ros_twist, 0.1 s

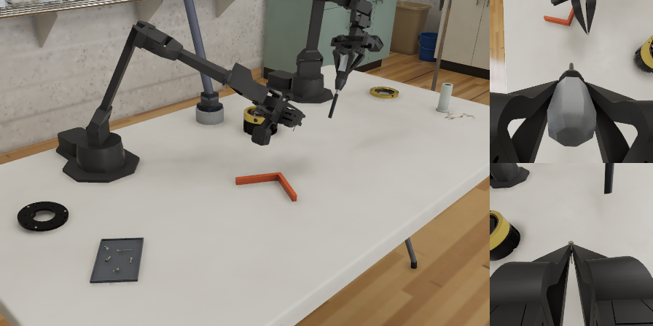R 401 -18 113, -4 78 -63, 100 4 -1, 2. L 440 151 248, 12 -49 -86, -96 18 -23, 33. Camera 1310 -1138 703, -63 63 -45, 70 71 2

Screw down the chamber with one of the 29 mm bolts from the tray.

right_twist: {linear: {x: -0.003, y: 0.003, z: 0.000}, angular: {x: 0.00, y: 0.00, z: 0.00}}
right_gripper: {position: 0.000}
left_twist: {linear: {x: -0.138, y: -0.125, z: -0.004}, angular: {x: -0.12, y: -0.19, z: -0.57}}
left_gripper: {position: 0.029}
